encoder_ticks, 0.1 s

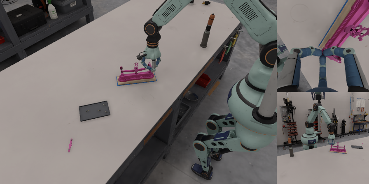R joints -15 35 98 4 40 55, 466 157 81, -6 7 -100, 73 -67 -9, 6, tips 0 -11 131, 9 5 131, -10 5 131. Torso joints 253. Base. Camera -13 905 836, 42 -55 -73, -80 -60 -1
1874,2449,3164,2093,2505,2670,6,0,-11,131,9,5,131,-10,5,131,253,0,0,2048

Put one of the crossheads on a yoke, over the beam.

1866,2444,3176,2071,2485,2694,0,0,-10,130,6,4,130,-7,5,129,253,0,0,2048
